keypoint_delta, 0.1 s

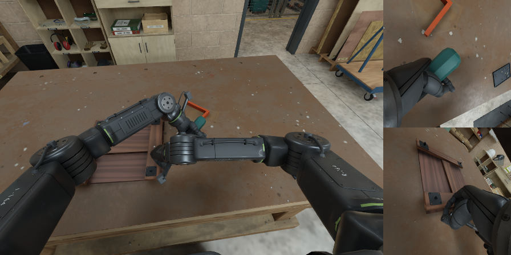R -101 539 288, 1 100 -1, -77 2 64, 0, tips 15 34 90, 16 44 91, 6 37 56, -8 35 50, -18 34 45. L 50 504 381, 78 32 -53, 2 -87 -49, 0, tips 14 -40 97, 19 -19 92, 5 -35 64, -8 -32 62, -19 -31 60. Base. Camera 599, 0 76 65, 100 0 0

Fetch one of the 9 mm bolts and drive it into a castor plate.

R504499503500499500500499500t502511493i502489492m500500498r500501498l499500499 L500499500500501500499501500t505487495i504516483m500500497r500498493l501498490 B500500500
